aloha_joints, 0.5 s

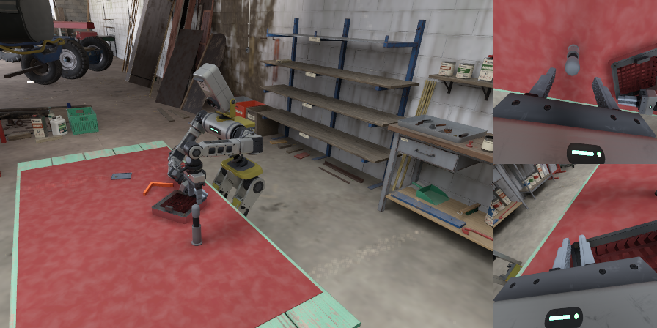R joints 41 5 -65 86 -87 58 -61, 306 200 55, -37 84 -40, 92 40 0, 17. L joints 119 57 -116 67 -76 95 0, 494 451 225, 0 0 -100, -10 -99 0, 70. Torso joints 332. Base. Camera 1048 1488 894, -57 -72 -40, -79 61 3
[2.075, 1.003, -2.020, 1.161, -1.321, 1.662, 0.008, 0.64, 0.710, 0.085, -1.132, 1.509, -1.523, 1.012, -1.059, 0.16, 0.332, 0.000, 0.000, 0.000]

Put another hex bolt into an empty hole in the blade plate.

[2.075, 1.002, -2.020, 1.161, -1.321, 1.663, 0.009, 0.64, 0.739, 0.141, -1.100, 1.579, -1.498, 1.046, -1.016, 0.16, 0.332, 0.000, 0.000, 0.000]
